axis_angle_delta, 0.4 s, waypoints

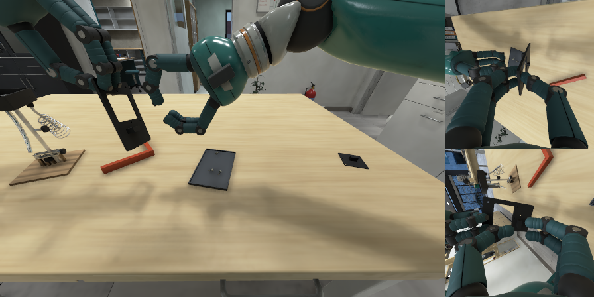R 432 103 188, -1 86 -50, 0 -50 -86, 16, tips 0 -17 130, 12 16 131, -12 16 131. L 427 175 236, 0 -50 -87, 0 87 -50, 0, tips 0 9 145, 12 -8 146, -12 -7 146. Base. Head 0 35. Camera 196 0 280, 82 0 -58, 0 -100 0

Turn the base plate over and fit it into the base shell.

right position: -2.1 2.6 -1.8; rotation: 0.70 0.68 -0.19 21.0; gripper: 1.6; thumb: 0.0 0.0 0.0; index: 0.0 0.0 0.0; middle: 0.0 0.0 0.0
left position: 0.0 0.0 0.1; thumb: 0.0 -0.8 -0.3; index: 0.0 0.7 -0.4; middle: 0.0 0.8 -0.4
base: 0.0 0.0 0.0
